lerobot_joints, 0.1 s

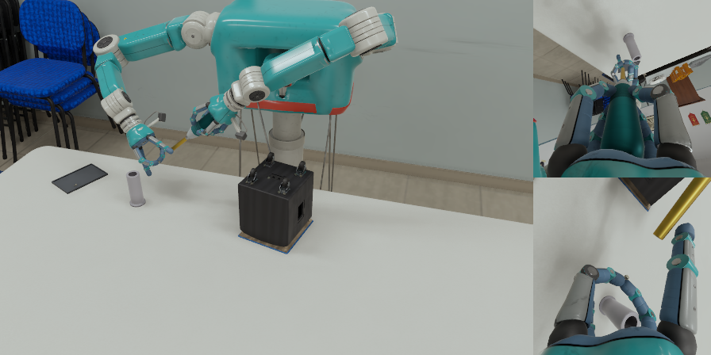R joints -2 75 -16 119 -80 46 -138, 362 -320 882, 30 64 -71, 90 -43 0, 0, tips 0 -5 111, 85 0 117, 0 6 111, -76 0 122. L joints 111 21 -103 92 -32 18 67, 376 -174 1026, -10 -73 -67, 96 12 -26, 26, tips 0 20 122, 20 0 122, 0 -20 122, -21 0 122. Torso joints 459. Base. Camera 1589 264 1693, -82 -17 -55, -20 98 -1
{"right_j1.pos": -2.2, "right_j2.pos": 75.4, "right_j3.pos": -15.9, "right_j4.pos": 119.3, "right_j5.pos": -80.2, "right_j6.pos": 45.9, "right_j7.pos": -137.9, "right_grip.pos": 0, "right_thumb_x.pos": 0.0, "right_thumb_y.pos": -4.9, "right_thumb_z.pos": 111.1, "right_index_x.pos": 85.1, "right_index_y.pos": 0.0, "right_index_z.pos": 117.4, "right_middle_x.pos": 0.0, "right_middle_y.pos": 5.7, "right_middle_z.pos": 111.2, "right_ring_x.pos": -75.5, "right_ring_y.pos": 0.0, "right_ring_z.pos": 121.9, "left_j1.pos": 111.3, "left_j2.pos": 21.1, "left_j3.pos": -102.9, "left_j4.pos": 92.1, "left_j5.pos": -32.3, "left_j6.pos": 17.7, "left_j7.pos": 67.3, "left_grip.pos": 21, "left_thumb_x.pos": 0.0, "left_thumb_y.pos": 19.8, "left_thumb_z.pos": 121.8, "left_index_x.pos": 19.8, "left_index_y.pos": 0.0, "left_index_z.pos": 122.2, "left_middle_x.pos": 0.0, "left_middle_y.pos": -19.7, "left_middle_z.pos": 122.2, "left_ring_x.pos": -20.8, "left_ring_y.pos": 0.0, "left_ring_z.pos": 121.8, "t1.pos": 459.4, "forward.pos": 0.0, "left.pos": 0.0, "turn_left.pos": 0.0}

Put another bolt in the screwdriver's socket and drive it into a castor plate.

{"right_j1.pos": -2.3, "right_j2.pos": 74.9, "right_j3.pos": -16.1, "right_j4.pos": 119.1, "right_j5.pos": -80.2, "right_j6.pos": 45.7, "right_j7.pos": -138.5, "right_grip.pos": 0, "right_thumb_x.pos": 0.0, "right_thumb_y.pos": 1.5, "right_thumb_z.pos": 105.4, "right_index_x.pos": 85.5, "right_index_y.pos": 0.0, "right_index_z.pos": 117.3, "right_middle_x.pos": 0.0, "right_middle_y.pos": -5.6, "right_middle_z.pos": 101.9, "right_ring_x.pos": -75.5, "right_ring_y.pos": 0.0, "right_ring_z.pos": 122.0, "left_j1.pos": 110.2, "left_j2.pos": 15.9, "left_j3.pos": -103.6, "left_j4.pos": 87.8, "left_j5.pos": -32.3, "left_j6.pos": 16.4, "left_j7.pos": 67.4, "left_grip.pos": 9, "left_thumb_x.pos": 0.0, "left_thumb_y.pos": -10.3, "left_thumb_z.pos": 100.8, "left_index_x.pos": -21.4, "left_index_y.pos": 3.0, "left_index_z.pos": 86.9, "left_middle_x.pos": 1.0, "left_middle_y.pos": 20.3, "left_middle_z.pos": 89.2, "left_ring_x.pos": 20.1, "left_ring_y.pos": 3.0, "left_ring_z.pos": 86.8, "t1.pos": 459.5, "forward.pos": -0.2, "left.pos": -0.1, "turn_left.pos": 0.0}
